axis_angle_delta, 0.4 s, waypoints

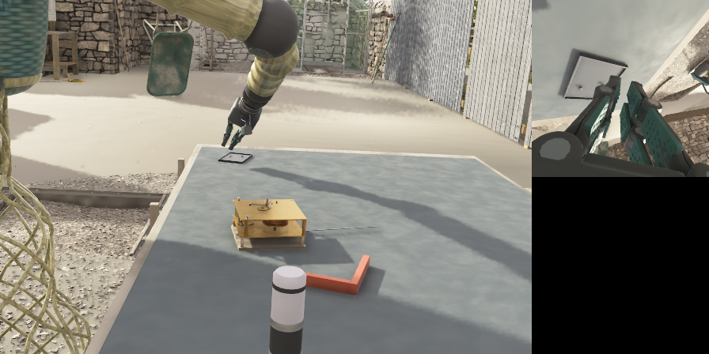R 746 209 75, -5 65 -76, -82 41 41, 12. Camera -41 -1350 428, 49 83 -26, 87 -50 5

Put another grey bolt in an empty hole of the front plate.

position: 2.3 4.5 -1.3; rotation: 0.18 -0.72 0.67 26.6
